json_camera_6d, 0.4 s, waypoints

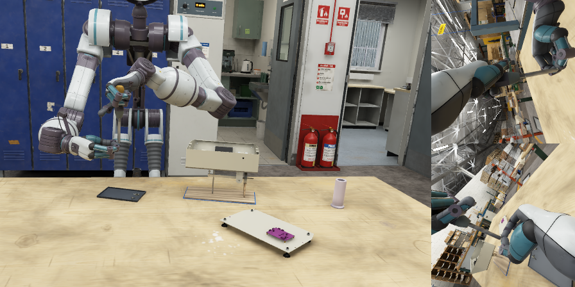R -329 10 1329, 94 -1 34, 32 38 -87, 0, tips 23 50 133, 28 65 135, 9 55 86. L -282 -117 1242, 44 62 -65, 81 4 59, 0, tips 85 -118 98, 31 -45 89, 7 -49 79. Base. Camera 532, 6 -97 -24
{"right": {"position": [-0.329, 0.010, 1.329], "rotation": [0.121, -0.924, -0.363, 0.316, 0.382, -0.868], "gripper": 0.000, "thumb": [0.023, 0.050, 0.133], "index": [0.028, 0.065, 0.135], "middle": [0.009, 0.055, 0.086]}, "left": {"position": [-0.282, -0.117, 1.242], "rotation": [-0.391, 0.780, 0.489, 0.810, 0.039, 0.585], "gripper": 0.000, "thumb": [0.085, -0.118, 0.098], "index": [0.031, -0.045, 0.089], "middle": [0.007, -0.049, 0.079]}, "base": [0.000, 0.000, 0.000]}

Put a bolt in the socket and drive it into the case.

{"right": {"position": [-0.329, 0.004, 1.328], "rotation": [0.121, -0.924, -0.362, 0.316, 0.381, -0.869], "gripper": 0.000, "thumb": [0.025, 0.053, 0.131], "index": [0.028, 0.063, 0.134], "middle": [0.009, 0.054, 0.085]}, "left": {"position": [-0.282, -0.118, 1.242], "rotation": [-0.385, 0.781, 0.491, 0.810, 0.030, 0.586], "gripper": 0.000, "thumb": [0.084, -0.117, 0.099], "index": [0.031, -0.046, 0.085], "middle": [0.008, -0.052, 0.075]}, "base": [0.001, 0.000, 0.000]}
